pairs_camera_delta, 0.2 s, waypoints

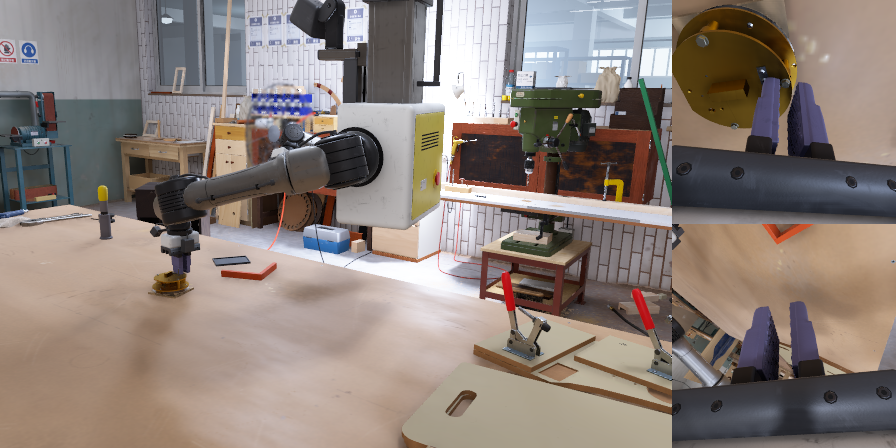R -182 -140 1934, -18 90 -38, 62 41 67, 14. L -439 126 1670, -1 97 22, 69 -16 71, 11. Base. Camera 557, 1 -98 -22

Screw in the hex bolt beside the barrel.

R: position x=+0 y=+0 z=+0 | L: position x=-1 y=+1 z=-1 rotation rx=-0.1 ry=-0.2 rz=+0.0 grip=+8 | base forward=+0 left=+0 turn_left=+0.0
